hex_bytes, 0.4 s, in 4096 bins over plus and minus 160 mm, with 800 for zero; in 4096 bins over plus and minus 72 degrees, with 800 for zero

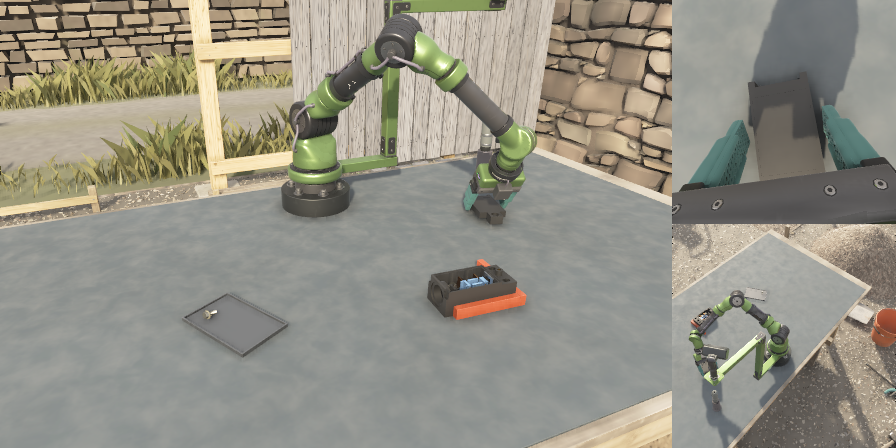R 348 465 1101, -5 82 57, 100 0 9, 76. Camera 493, 0 43 90, 100 1 0

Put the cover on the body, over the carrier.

7FC801802801800800750
